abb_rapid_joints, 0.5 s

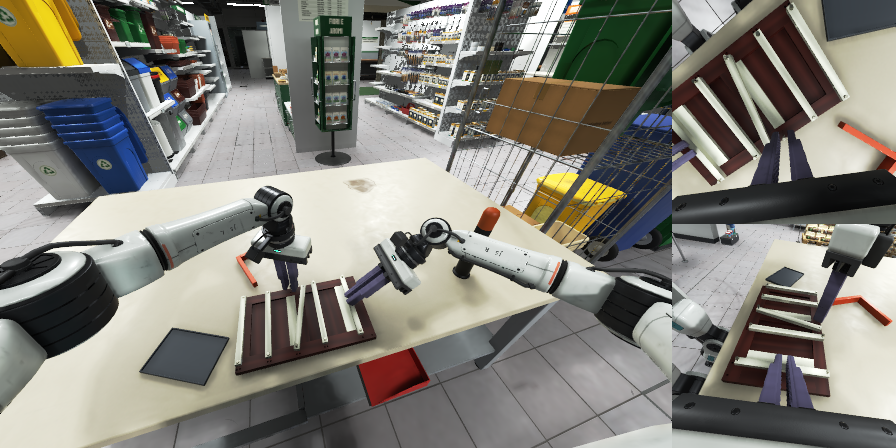R joints 46 54 -59 91 -69 62 -72, 466 -154 38, 2 75 -67, 100 -3 0, 8. L joints 82 -1 -94 52 -94 82 -155, 550 -8 35, 0 0 -100, 47 88 -1, 14. Torso joints 315. Base. Head -16 38. Camera 153 -24 537, 76 -22 -61, -27 -96 0
T_ROB_R: MoveAbsJ [45.7,54.4,-58.8,90.7,-68.5,61.9,-72.3], vmax, fine, tool0;
T_ROB_R: g_MoveTo 8.4;
T_ROB_L: MoveAbsJ [82.1,-0.6,-94.0,52.1,-93.7,82.1,-155.1], vmax, fine, tool0;
T_ROB_L: g_MoveTo 14.1;
Set_torso [315.4];
Set_base [0.0,0.0,0.0];
Set_head [-15.9,37.9];

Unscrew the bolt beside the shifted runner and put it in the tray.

T_ROB_R: MoveAbsJ [45.7,54.3,-59.0,90.5,-68.8,62.0,-72.1], vmax, fine, tool0;
T_ROB_R: g_MoveTo 9.2;
T_ROB_L: MoveAbsJ [82.1,-0.6,-94.0,51.9,-93.7,82.1,-155.1], vmax, fine, tool0;
T_ROB_L: g_MoveTo 0.1;
Set_base [0.0,-0.1,0.0];
